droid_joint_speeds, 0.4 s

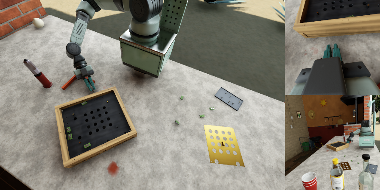R joints 104 98 59 113 -54 39 -81, 325 -186 25, 40 67 -62, 86 -51 1, 11. Camera 604 231 644, -51 -19 -84, -44 89 6

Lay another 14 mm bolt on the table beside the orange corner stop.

[0.00, 0.02, -0.01, -0.02, 0.00, 0.00, -0.02, 0.88]
